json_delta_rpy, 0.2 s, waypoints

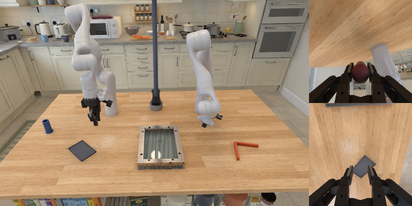R 429 -321 211, 0 0 -100, 100 -4 0, 36. L 266 344 111, -70 33 -63, -55 -81 20, 34. Camera 1246 -21 798, -86 1 -52, 2 100 -2

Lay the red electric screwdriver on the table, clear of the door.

{"right": {"position": {"x": 0.1, "y": 0.0, "z": -0.1}, "rotation": {"roll": 0.1, "pitch": 0.1, "yaw": 0.0}}, "left": {"position": {"x": 19.9, "y": 28.3, "z": -32.4}, "rotation": {"roll": 10.9, "pitch": 3.8, "yaw": 8.4}, "grip": 0.01}}
